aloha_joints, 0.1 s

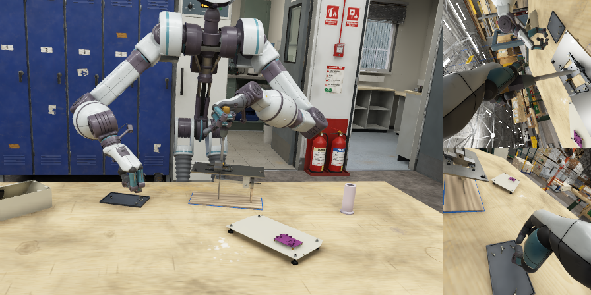R joints 32 45 -18 96 63 -62 -16, 669 -336 46, -6 11 -99, 85 52 0, 0, tips 24 46 133, 27 71 135, 9 55 93. L joints 48 35 -49 125 10 -44 -33, 679 -19 279, 92 1 -39, -6 99 -12, 0, tips 83 -119 97, 31 -43 91, 7 -42 74. Torso joints 518. Base. Camera 1966 -312 532, -95 20 -24, 19 98 6
[0.833, 0.606, -0.859, 2.180, 0.173, -0.773, -0.576, 0.00, 0.083, -0.119, 0.097, 0.031, -0.043, 0.091, 0.007, -0.042, 0.074, 0.561, 0.780, -0.308, 1.671, 1.105, -1.079, -0.272, 0.00, 0.024, 0.046, 0.133, 0.027, 0.071, 0.135, 0.009, 0.055, 0.093, 0.518, 0.000, 0.000, 0.000]

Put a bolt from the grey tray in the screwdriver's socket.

[0.834, 0.601, -0.861, 2.180, 0.171, -0.779, -0.576, 0.00, 0.083, -0.118, 0.098, 0.032, -0.045, 0.084, 0.008, -0.046, 0.069, 0.561, 0.780, -0.308, 1.671, 1.106, -1.078, -0.273, 0.00, 0.024, 0.046, 0.133, 0.027, 0.070, 0.135, 0.009, 0.055, 0.092, 0.518, 0.000, 0.000, 0.000]
